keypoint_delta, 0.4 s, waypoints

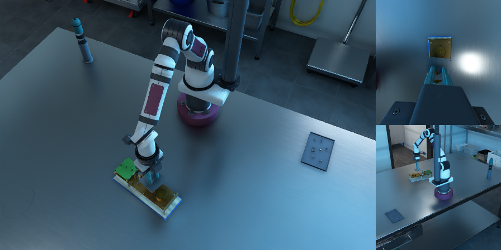R -114 1006 500, 1 100 0, -70 0 -71, 17. Camera 1128, 0 82 58, 100 0 0

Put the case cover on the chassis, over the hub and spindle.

R466504520483501490510501511
